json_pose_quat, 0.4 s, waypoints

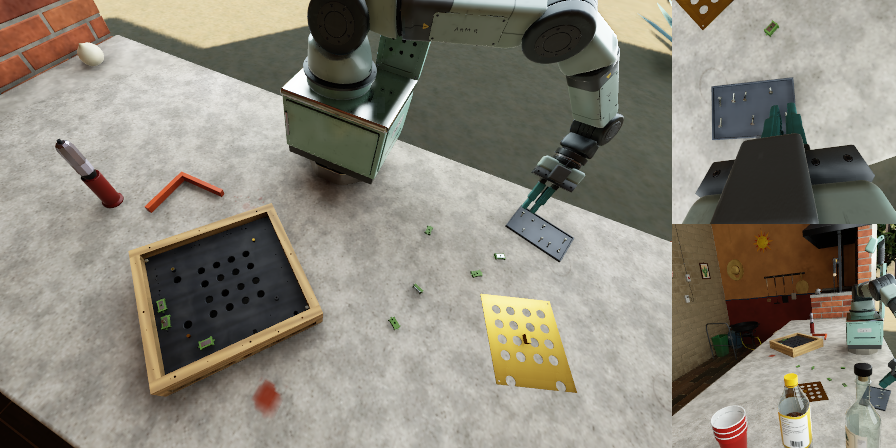R -57 513 41, 60 -13 -79, -22 -98 0, 11. Camera 604 231 644, -51 -19 -84, -44 89 6
{"arm": {"position": [-0.057, 0.513, 0.041], "rotation": [0.035, 0.939, -0.104, 0.324], "gripper": 0.011}}

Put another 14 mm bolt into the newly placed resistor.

{"arm": {"position": [-0.061, 0.515, 0.027], "rotation": [0.048, 0.895, -0.101, 0.432], "gripper": 0.012}}
